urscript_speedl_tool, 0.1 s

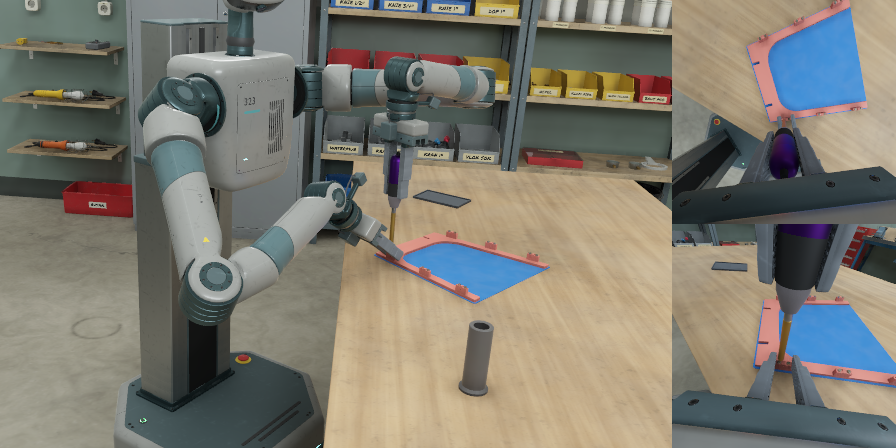R 163 604 1576, 62 61 49, 62 0 -78, 28. L 161 461 1584, 1 100 1, 62 0 -78, 34. Base. Camera 632, 2 33 94, 100 -6 0

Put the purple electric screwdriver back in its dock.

speedl(in_tool([0.000, -0.001, 0.004, 0.00, 0.00, 0.00]), a=5) # right
rq_move(254) # right
speedl(in_tool([-0.009, 0.032, 0.016, 0.00, 0.00, 0.00]), a=5) # left
rq_move(255) # left
set_base([0.000, 0.000, 0.00])
